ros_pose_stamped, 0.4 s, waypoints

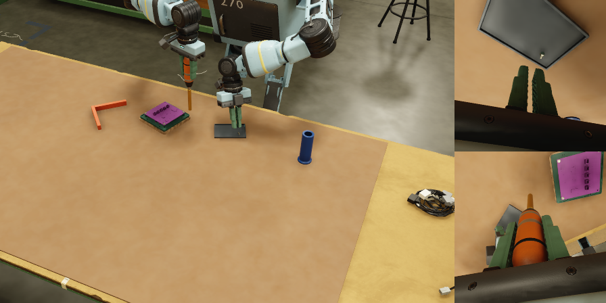R 527 -25 254, 0 0 -100, -31 -95 0, 31. L 468 126 52, 27 24 -93, -72 69 -4, 8. Base. Camera 1856 671 1161, -71 -30 -64, -40 92 2
right_pose: {position: {x: 0.5275, y: -0.0252, z: 0.2536}, orientation: {x: -0.987, y: 0.158, z: 0.001, w: 0.001}}
right_gripper: {position: 0.0306}
left_pose: {position: {x: 0.4684, y: 0.1259, z: 0.0519}, orientation: {x: -0.390, y: 0.902, z: 0.055, w: 0.176}}
left_gripper: {position: 0.0076}
base: {forward: 0.0000, left: 0.0000, turn_left: 0.000}

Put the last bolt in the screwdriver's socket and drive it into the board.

right_pose: {position: {x: 0.5274, y: -0.0251, z: 0.2540}, orientation: {x: -0.987, y: 0.158, z: 0.001, w: 0.001}}
right_gripper: {position: 0.0000}
left_pose: {position: {x: 0.4643, y: 0.1393, z: 0.0321}, orientation: {x: -0.375, y: 0.900, z: 0.086, w: 0.204}}
left_gripper: {position: 0.0088}
